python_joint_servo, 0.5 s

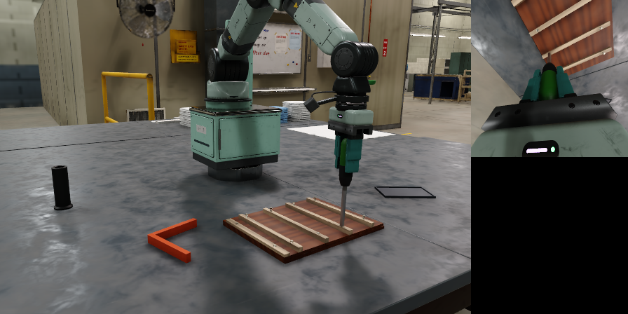R joints 12 53 17 80 -17 50 -68, 575 -47 167, -1 0 -100, -98 21 1, 29. Camera 1164 -663 371, -85 48 -22, 50 87 0
arm.servo_j([0.204, 0.919, 0.289, 1.402, -0.303, 0.867, -1.185])
arm.gripper.move(0.029)

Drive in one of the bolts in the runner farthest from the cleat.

arm.servo_j([0.206, 0.914, 0.289, 1.407, -0.302, 0.865, -1.186])
arm.gripper.move(0.000)
